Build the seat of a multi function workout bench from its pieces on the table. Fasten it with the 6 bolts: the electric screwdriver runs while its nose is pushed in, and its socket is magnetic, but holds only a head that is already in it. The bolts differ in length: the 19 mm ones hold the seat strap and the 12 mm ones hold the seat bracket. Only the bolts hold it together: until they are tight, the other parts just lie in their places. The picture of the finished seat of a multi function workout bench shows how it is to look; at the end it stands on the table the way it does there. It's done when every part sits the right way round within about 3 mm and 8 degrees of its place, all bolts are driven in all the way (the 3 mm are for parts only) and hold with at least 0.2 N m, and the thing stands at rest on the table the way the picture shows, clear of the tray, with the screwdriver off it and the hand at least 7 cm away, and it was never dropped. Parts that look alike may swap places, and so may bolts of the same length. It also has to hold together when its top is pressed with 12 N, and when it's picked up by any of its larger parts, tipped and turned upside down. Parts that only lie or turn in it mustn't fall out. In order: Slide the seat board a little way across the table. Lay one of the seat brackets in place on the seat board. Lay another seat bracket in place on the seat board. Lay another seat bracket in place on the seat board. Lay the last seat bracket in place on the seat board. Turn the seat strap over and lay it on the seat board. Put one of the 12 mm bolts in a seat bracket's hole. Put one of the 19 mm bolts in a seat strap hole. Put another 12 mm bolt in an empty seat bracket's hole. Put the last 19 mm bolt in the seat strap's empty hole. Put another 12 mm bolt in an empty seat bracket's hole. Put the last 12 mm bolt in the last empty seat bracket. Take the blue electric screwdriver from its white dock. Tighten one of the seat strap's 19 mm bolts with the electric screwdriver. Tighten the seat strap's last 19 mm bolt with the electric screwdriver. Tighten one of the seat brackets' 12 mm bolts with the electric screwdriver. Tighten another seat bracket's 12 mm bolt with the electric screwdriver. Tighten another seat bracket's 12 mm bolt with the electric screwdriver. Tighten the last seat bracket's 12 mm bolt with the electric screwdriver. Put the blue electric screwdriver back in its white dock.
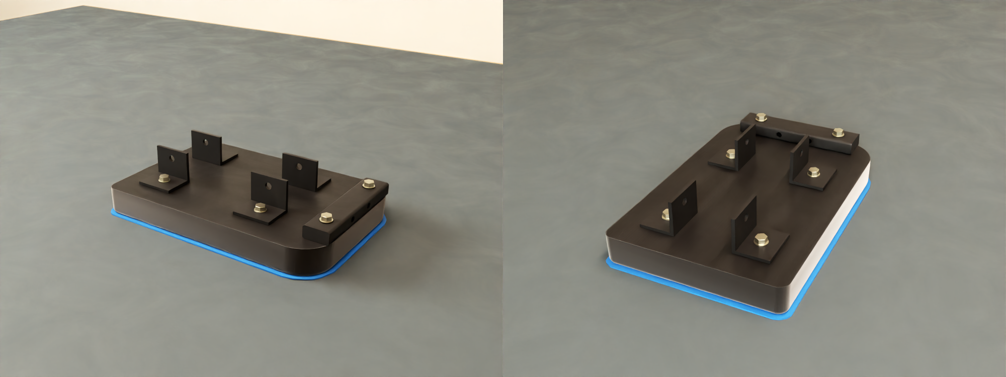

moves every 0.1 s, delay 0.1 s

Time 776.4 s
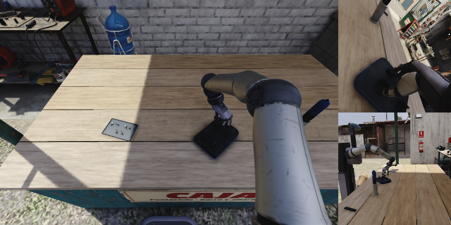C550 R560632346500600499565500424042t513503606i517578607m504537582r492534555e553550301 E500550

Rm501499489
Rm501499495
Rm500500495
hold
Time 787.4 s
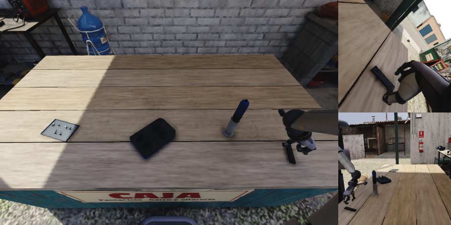C550 R628639318500600499596500473021t514516591i514562591m506537562r492534555e591542271 E500550

R501500501
hold
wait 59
R500500501
R504504506
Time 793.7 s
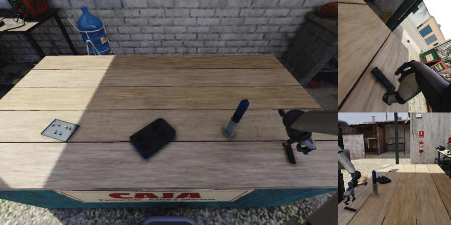C550 R629640318500600499596499473021t514516591i514562591m506537562r492534555e591543272 E500550

R508509513
R512515519
R513519521501500500500
R511522518
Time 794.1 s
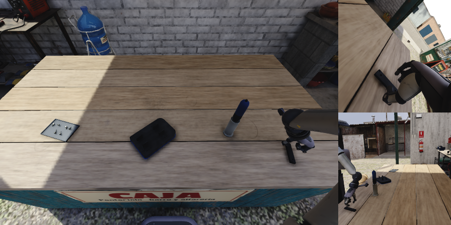C550 R631642322500600499596499473021t514516591i514562591m506537562r492534555e591547275 E500550

R507522512
R502519506
R499515502
R499509500500500500500
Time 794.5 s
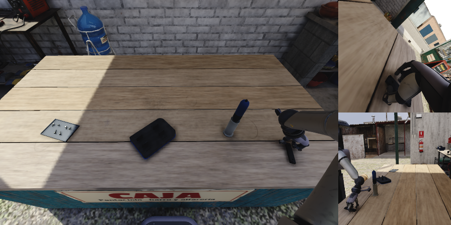C550 R634650326500600500596500473021t514516591i514562591m506537562r492534555e591556280 E500550

hold
hold
Ri499501501
hold
hold
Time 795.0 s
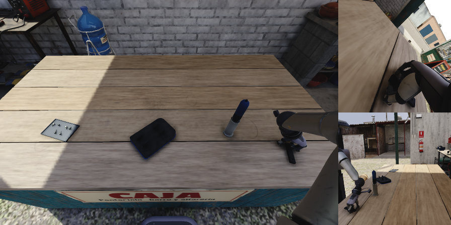C550 R634652327500600500596500473021t513516590i514562591m506537562r492534555e591557281 E500550

R499501499
hold
Ri499501502
Rt501505500i500496501
hold
Ri501495501
Ri500495500
Rt500501500
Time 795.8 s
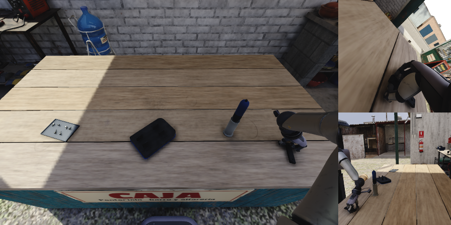C550 R634652327500600500596500473013t514521590i514558591m506537562r492534555e591557281 E500550

Rt500502500i500496501
Rt500502500i500496501
Rt500503500i500496501
Rt500503500i500496501
Rt500500499i500499500
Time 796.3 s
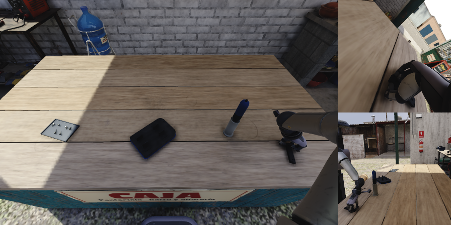C550 R634652327500600500596500473009t514523590i515553591m506537562r492534555e591557281 E500550

Rt500501499m500500498r500500498
Rt500502499i500498499m500500497
Rr500500497
Rm500500498
Rm500500498r500501498
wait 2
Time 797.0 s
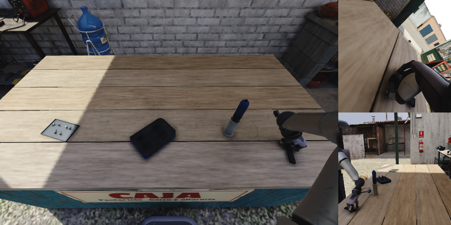C550 R634652327500600500596500473008t514524590i515553591m506537557r492535551e591557281 E500550

hold
R499500499
R499499499
R499498499
R499496500
R499492500496500501500
R500487500492500502500
R500481501486500504500
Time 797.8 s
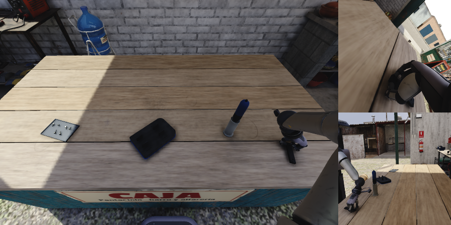C550 R634650326499600496596500473008t514524590i515553591m506537557r492535551e590556280 E500550

R500476501481500505500
R499470500478500506500
R499467499478500507500
R498467498481500506500
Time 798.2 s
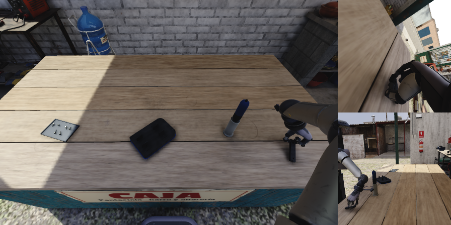C550 R634641326493596474596499473008t514524590i515553591m506537557r492535551e588559284 E500550

R498469498486500505500
R498473498496500501500
R499477498508500497500
R499483497517500494500
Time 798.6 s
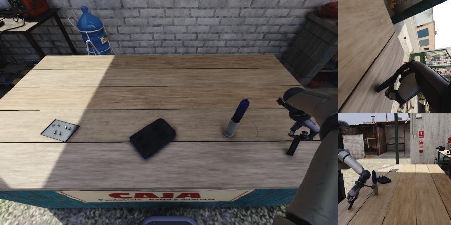C550 R634632325491594466596500473008t514524590i515553591m506537557r492535551e587556283 E500550

R499489496522500493500e512465470
R498494496524500493500
R498497497525500493500
R497499497525500494500
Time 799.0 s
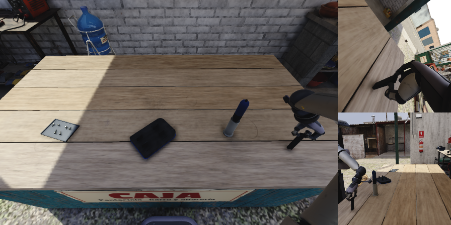C550 R634630325499600491596499473008t514524590i515553591m506537557r492535551e591546274 E500550

R497500497525500494500
R498500497525500493500
R498500498525500493500
R498500498525500493500
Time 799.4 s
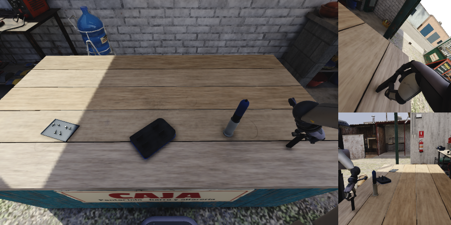C550 R634630326506598520596499473008t514524590i515553591m506537557r492535551e593540266 E500550

R498500497525500493500
R498500497525500493500
R498500497526500493500
R498500498526500493500
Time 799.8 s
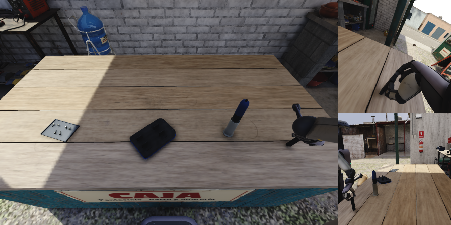C550 R634630326513588546596499473008t514524590i515553591m506537557r492535551e595539260 E500550

R498500498526500493500t501501500e513511485
R498500498526500493500e509511492
R497500498524500493500i501497499e506510498
R496502495518500495500t500502499e503507501
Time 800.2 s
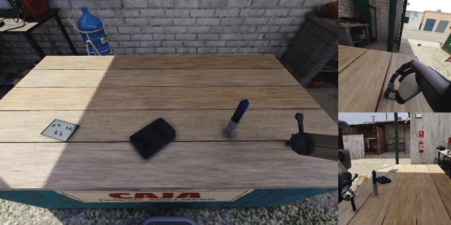C550 R634630326519572566596500473008t515524591i515553591m506537557r492535551e598541257 E500550

R495503491
R494503486i500497499e499498500
R493503483e496494502
R493503480e494491505
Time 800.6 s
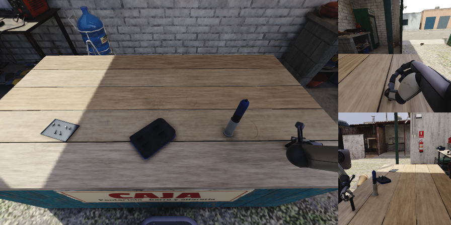C550 R633630325521563575596500473008t515524590i515553591m506537557r492535551e599541259 E500550

R493504478
R493505478497500501500e491490507
R494506478494500502500e488488511
R494508479490500503500
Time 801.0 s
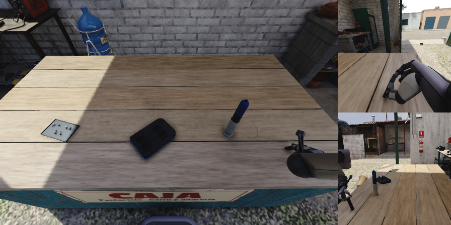C550 R631633315520565573596500473008t515524590i515553591m506537557r492535551e596539259 E500550

R494510480487500504500
R494513481484500504500
R494516482481500505500
R494519483479500506500
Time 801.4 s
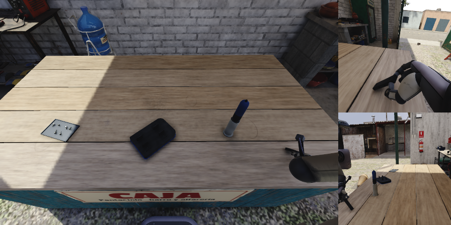C550 R629637309518575564596500473008t515524590i515553591m506537557r492535551e593536262 E500550

R495522485477500506500
R496523488476500507500
R497523491476500507500
R497520494478500506500
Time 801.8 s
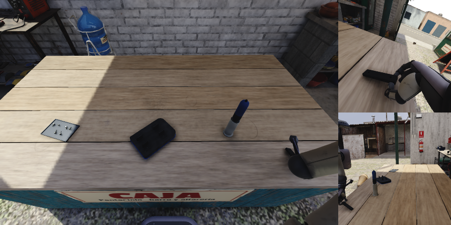C550 R628646303511591539596500473008t514524590i515553591m506537557r492535551e585536274 E500550

R497518497481500505500
R498513498486500504500
R499509499490500503500
hold
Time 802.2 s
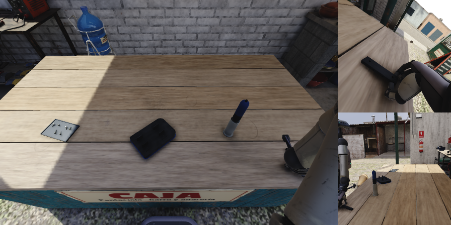C550 R627651301506597522596500473008t515524590i515553591m506537557r492535551e575540285 E500550

hold
hold
hold
hold
hold
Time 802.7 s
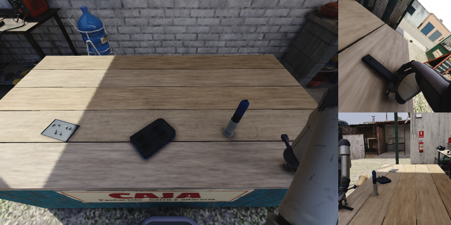C550 R627652301505598520596500473008t515524590i515553591m506537557r492535551e574541287 E500550

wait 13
Rt500501500i500498500
Rt500501500i500499500
Rt500499500i500501500
Rt500497500i500503500
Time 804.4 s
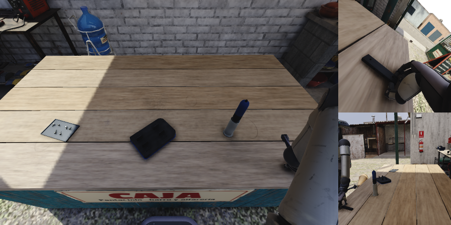C550 R627652301505598520596500473008t515524590i515553592m506537557r492535551e574541287 E500550

Rt500495501i500504500
Rt499493501i499507500m500500501r500500501
Rt499492500i499508500m500500503r500499502
Rt499493500i499505500m500500504r500499503
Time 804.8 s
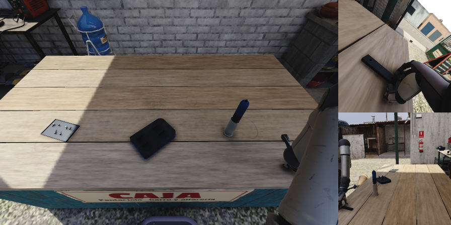C550 R627652301505598520596500473019t514517591i514560592m506537559r492534552e574541287 E500550

R499500500t499495500r500499503
Rt499497500r500500502
R499496500i500501500m500500501
R499488500t500499500
R499479501t500503500i500497499
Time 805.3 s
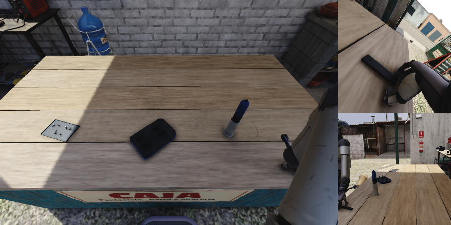C550 R627651301505598520596500473025t513513591i514563592m506537562r492534555e573540287 E500550

R499474500t501506499i501494498m500500497r500500497
R499476499
Rt500501500i499503501m499500501r500500501
hold
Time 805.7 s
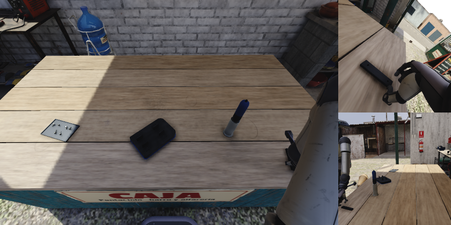C550 R627644301506598520596500473017t514518590i514558590m506537559r492534553e568535287 E500550

Ri499504501
Rm500500501
hold
hold
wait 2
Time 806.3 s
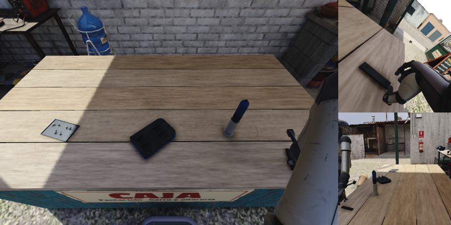C550 R627643301505598520596500473021t513516590i514563591m505536562r492534555e568535287 E500550

hold
Rt500499501i500501502
Rt501496506i500506507m500501508
Rt502488512i501515512m499508525
Rt500480512i504523510m499532539
Rt501480507i506519505m500545533
Rt499485501i505507501m501540516
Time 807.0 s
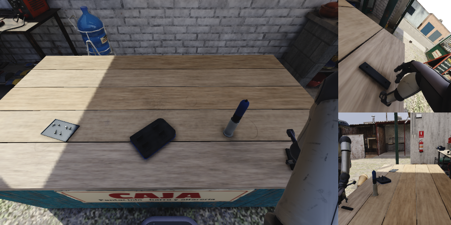C550 R627643301505598520596500473066t514497604i517587605m504564603r492534555e568535287 E500550

Rt498493499i503502500
Rt498497499m501512499
hold
hold
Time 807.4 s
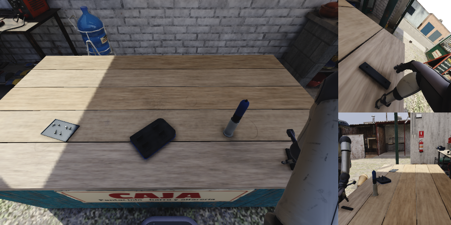C550 R627643301505598520596500473081t513490603i520588605m505588605r492534555e568535287 E500550

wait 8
Rt500502500i500499500m500498500
R503496499497501501500t500514501i500491500m500490500e477510517
R509491500493501501500t500516501i500488500m500487500
R510485509491500502500t500515500m500487500e415565555
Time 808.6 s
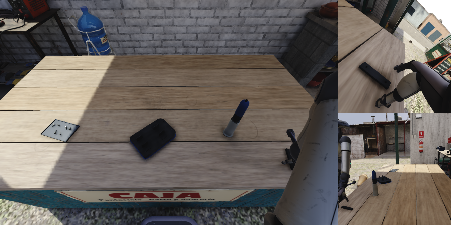C550 R628643301505598518596500473072t513498604i519581606m505583605r492534555e562538291 E500550

R507483518492499503500t500513500i500490499m500488500e424571545
R503485519491499503500t500511500i500488500m500488500
R503489512492500503500t500505500i500489500m500490500
R504491507493500502500t500504500i500495500m500495500
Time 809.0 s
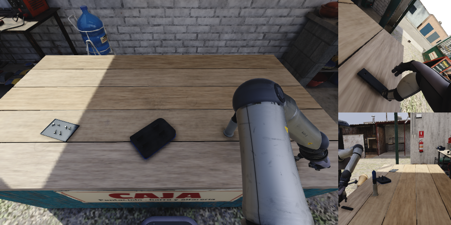C550 R631637306502600509596500473045t513512604i520569605m505569605r492534555e544553304 E500550

R503493505494500501500t500500501i501500500m500499500
R502494504495500501500t500505500i500498500m500498500r500500499
R501495502t500508499i500496500m500496499r500500497
R502496501498500501500t500509498i500495499m500496499
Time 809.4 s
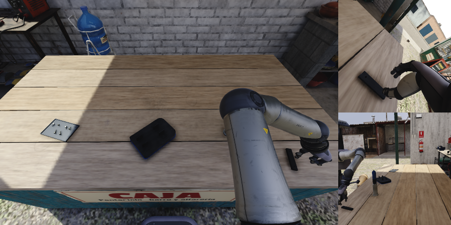C550 R632635308500600501596500473036t513515605i520564605m505564605r492534555e541560306 E500550

R501497500t500498500i500501500m500500501r500500501
Ri500502501m500502501
Ri500502501
Rr500500501
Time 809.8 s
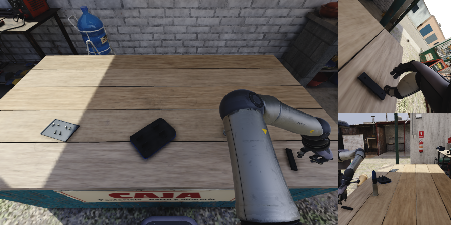C550 R633634308500600500596500473031t513518604i520562605m505562605r492534554e541561306 E500550

hold
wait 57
R497504503500499499500
R494511507500498499500
R492518510
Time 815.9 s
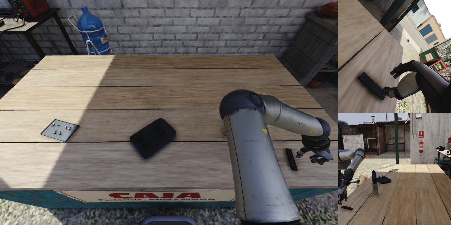C550 R633634308500600500596500473034t513516604i520563606m505563605r492534555e541561306 E500550

R492522510500498500500
R494522507500498500500
R497520504
R498518502
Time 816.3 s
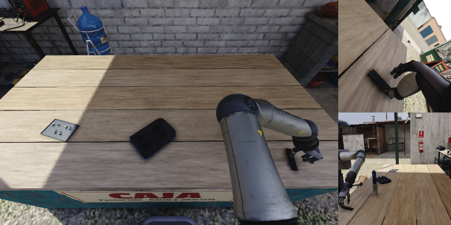C550 R630642312500600499597500476034t513516604i520563606m505563605r492534555e540566306 E500550

R499516501
R498512500
hold
hold
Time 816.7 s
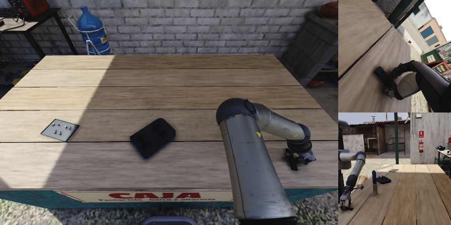C550 R630646312500600500597499476034t513516604i520562605m505563605r492534555e541568306 E500550

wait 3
Rt500499500
hold
Rm500499500
Rt500501501i500497500m500497500
Rt500504500i500495500m500495500
Ri500494500m500495500
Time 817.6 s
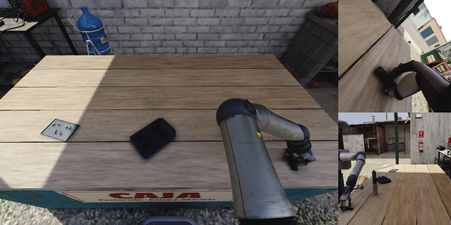C550 R630646312501600500597499476033t513516604i520562606m505562605r492534555e541568307 E500550

Rt500505500i500494500m500495500
Ri500494500m500495500
Rt500505500i500493500m500495500
Rt500505500i500492499m500495500
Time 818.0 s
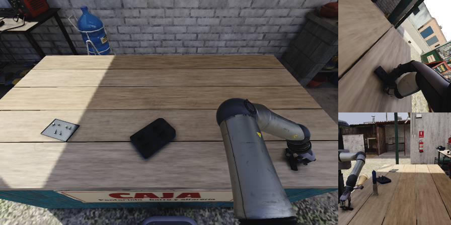C550 R630646312501600500597499476024t513520605i520557606m505555605r492534555e541568307 E500550

Rt500501500i500491499m500495500
Rt500499500i499491499m500499500
Rt500503499i499498499m500498499
Rt501511497i499497498m500497498r500500499
